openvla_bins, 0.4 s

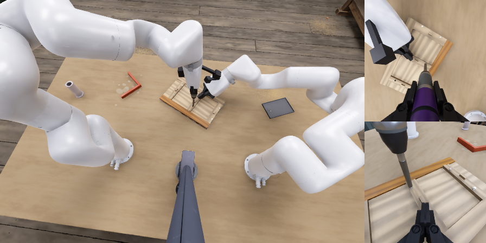R 108 -142 872, -75 53 39, -40 -84 38, 0. L 51 -152 710, 11 42 90, -12 91 -41, 29. Camera 785, 0 -41 -91

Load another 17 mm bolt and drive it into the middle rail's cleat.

128 128 128 128 128 128 0 127 131 133 128 127 129 0
